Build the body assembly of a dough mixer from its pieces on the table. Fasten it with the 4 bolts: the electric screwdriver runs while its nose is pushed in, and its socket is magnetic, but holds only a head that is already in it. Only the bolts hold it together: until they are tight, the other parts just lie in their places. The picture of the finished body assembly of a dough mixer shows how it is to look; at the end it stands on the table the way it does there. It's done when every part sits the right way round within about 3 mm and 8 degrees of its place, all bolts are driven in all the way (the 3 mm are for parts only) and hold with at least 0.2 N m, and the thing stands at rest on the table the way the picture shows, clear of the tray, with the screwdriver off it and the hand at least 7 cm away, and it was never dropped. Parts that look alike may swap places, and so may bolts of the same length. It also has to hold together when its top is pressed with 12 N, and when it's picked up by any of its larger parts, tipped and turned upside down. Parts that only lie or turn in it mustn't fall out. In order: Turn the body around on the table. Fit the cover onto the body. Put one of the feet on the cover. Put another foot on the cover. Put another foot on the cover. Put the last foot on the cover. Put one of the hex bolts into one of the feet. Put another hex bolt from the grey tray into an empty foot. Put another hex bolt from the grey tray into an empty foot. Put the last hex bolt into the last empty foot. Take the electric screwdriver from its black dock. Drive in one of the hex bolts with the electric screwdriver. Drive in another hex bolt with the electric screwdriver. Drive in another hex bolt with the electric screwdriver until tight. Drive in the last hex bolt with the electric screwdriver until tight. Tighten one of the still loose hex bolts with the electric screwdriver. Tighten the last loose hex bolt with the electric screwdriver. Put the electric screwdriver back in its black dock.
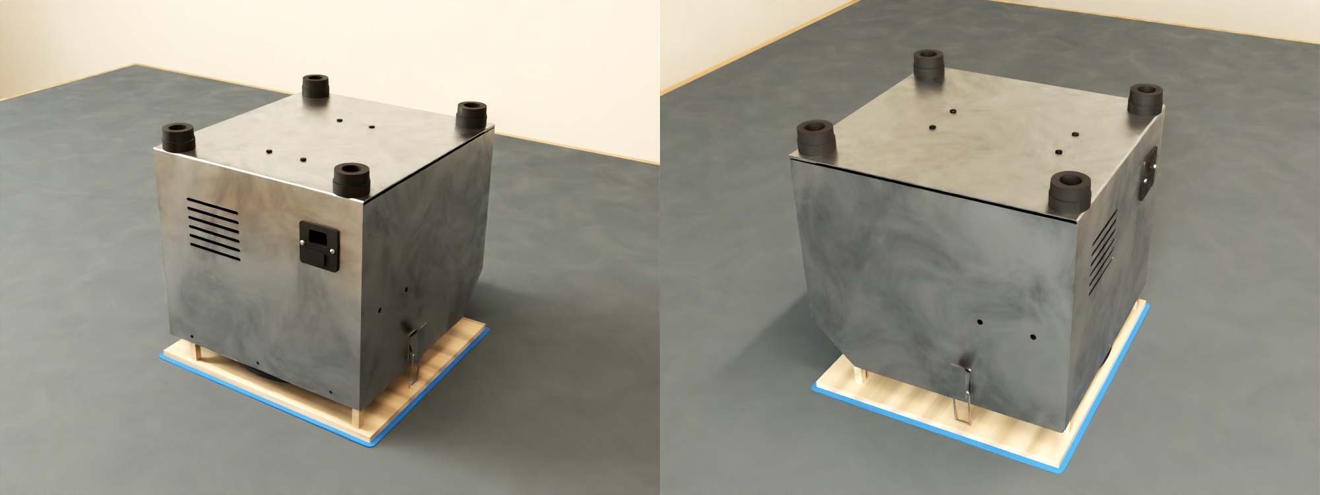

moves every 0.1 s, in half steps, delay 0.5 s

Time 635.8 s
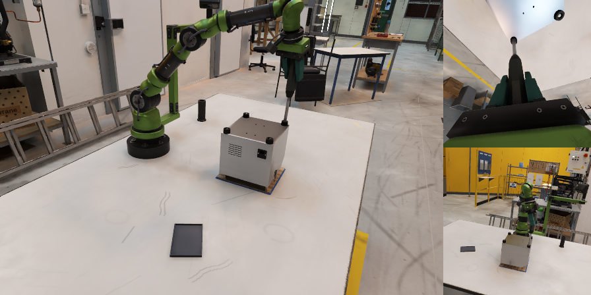C527 R558553494524593527426500567033e474526500

hold
hold
hold
hold
hold
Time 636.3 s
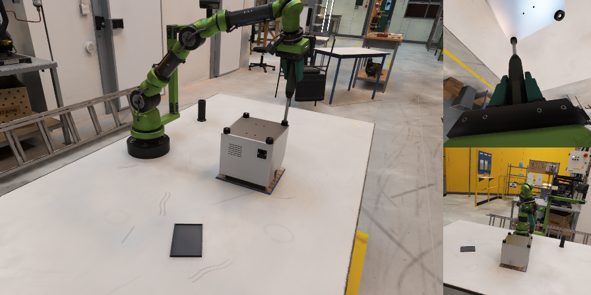C527 R558554494524593527426500567033e473525500

hold
hold
hold
hold
hold
